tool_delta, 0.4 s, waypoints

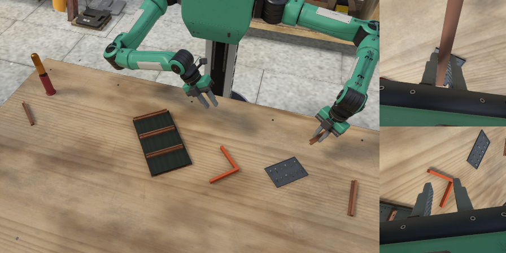R 87 919 873, 54 80 -25, 74 -60 -30, 33. L 510 998 773, -24 97 -2, 58 12 -80, 16. Base. Camera 1122, 0 77 64, 100 0 0

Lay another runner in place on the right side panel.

R526565538471494463500 L411423496513483473484 B500500500
